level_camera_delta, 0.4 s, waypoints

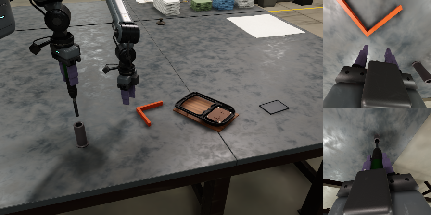R -305 469 862, 0 100 1, 73 0 -68, 31. L -138 666 1055, 1 100 0, -33 0 -95, 50. Base. Camera 758, 0 56 83, 100 0 0

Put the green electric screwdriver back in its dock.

R499568499500500500469 L500500500
